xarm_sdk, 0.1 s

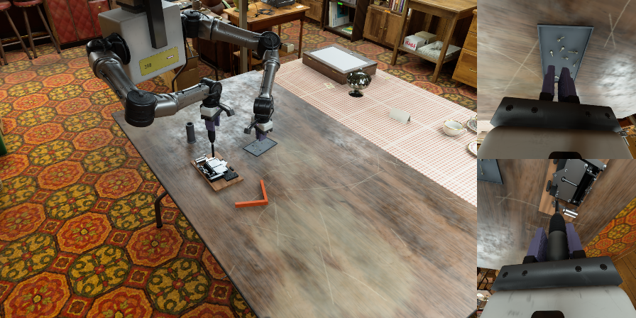R 403 -1 211, 0 0 -100, 28 -96 0, 33. L 490 217 77, -9 6 -99, -98 17 10, 10. Base. Camera 1413 -909 1083, -54 57 -62, 74 68 -2
right.set_servo_cartesian([403.2, -1.1, 210.9, 179.7, -0.1, 16.5])
right.set_gripper_position(295)
left.set_servo_cartesian([489.7, 216.9, 77.5, 174.3, 2.6, -100.3])
left.set_gripper_position(93)
base.move(0.0, 0.0, 0.0)

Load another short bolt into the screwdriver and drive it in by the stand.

right.set_servo_cartesian([403.3, -0.9, 203.3, 179.7, 0.0, 16.5])
right.set_gripper_position(0)
left.set_servo_cartesian([493.1, 226.0, 65.3, 178.6, 14.2, -96.7])
base.move(-0.1, 0.0, 0.0)
